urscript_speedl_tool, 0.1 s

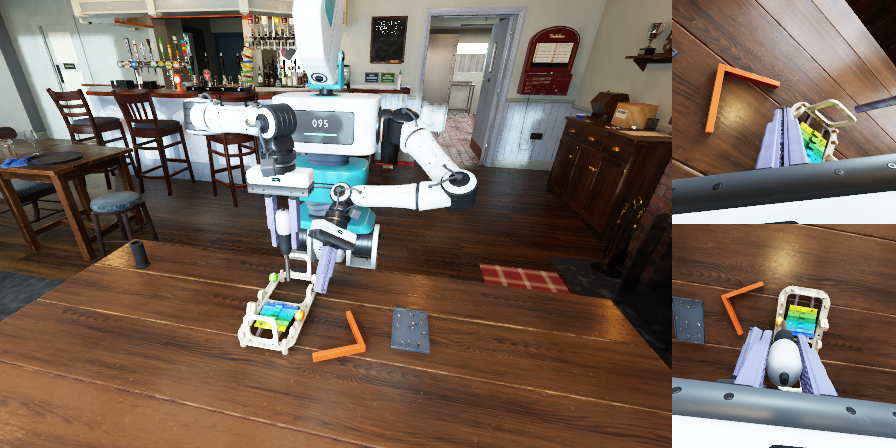R -110 354 625, 1 100 1, -98 0 21, 34. L -36 514 663, -22 73 -65, -74 -56 -37, 2. Base. Camera 644, 0 45 89, 100 -1 0

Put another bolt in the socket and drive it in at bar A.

speedl(in_tool([0.000, 0.000, 0.000, 0.00, 0.00, 0.00]), a=5) # right
rq_move(206) # right
speedl(in_tool([-0.024, 0.058, -0.002, -0.12, 0.10, 1.73]), a=5) # left
rq_move(255) # left
set_base([0.000, 0.000, 0.00])
